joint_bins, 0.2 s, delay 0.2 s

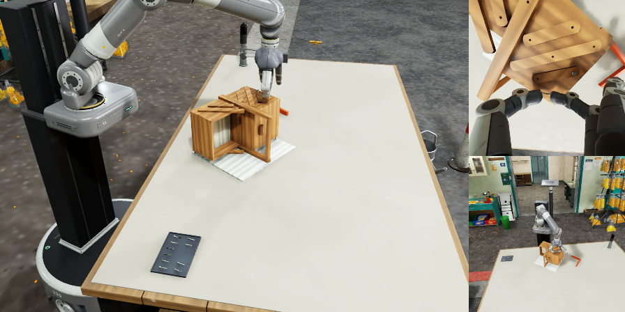R joints -22 39 20 73 -39 84 -90, 602 351 205, 1 -3 -100, -30 95 -4, 13, tips 0 -20 158, 30 115 165, 0 16 159, -30 115 165. Torso joints 674. Base. Camera 1168 -934 855, -40 73 -55, 88 48 0

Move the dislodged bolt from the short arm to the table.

132 125 124 126 132 132 140 18 128 128 128 128 128 128 128 128 128 128 128 128 128 128 128 128
